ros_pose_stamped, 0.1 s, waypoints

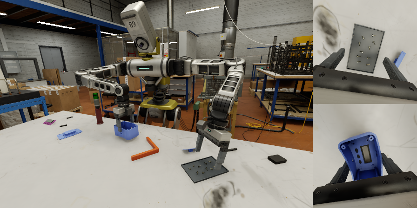R 342 -6 65, 0 1 -100, -98 20 0, 81. L 431 439 52, 17 -18 -97, -70 -71 0, 105. Base. Camera 934 491 406, -86 -44 -28, -44 90 -5
right_pose: {position: {x: 0.3419, y: -0.0060, z: 0.0647}, orientation: {x: -0.633, y: 0.774, z: 0.004, w: 0.005}}
right_gripper: {position: 0.0808}
left_pose: {position: {x: 0.4315, y: 0.4394, z: 0.0520}, orientation: {x: 0.917, y: -0.378, z: 0.115, w: 0.048}}
left_gripper: {position: 0.1046}
base: {forward: 0.0000, left: 0.0000, turn_left: 0.000}

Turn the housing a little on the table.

right_pose: {position: {x: 0.3413, y: -0.0059, z: 0.0594}, orientation: {x: -0.629, y: 0.777, z: 0.001, w: 0.005}}
right_gripper: {position: 0.0708}
left_pose: {position: {x: 0.4316, y: 0.4395, z: 0.0516}, orientation: {x: 0.918, y: -0.376, z: 0.115, w: 0.047}}
base: {forward: -0.0003, left: 0.0000, turn_left: 0.000}
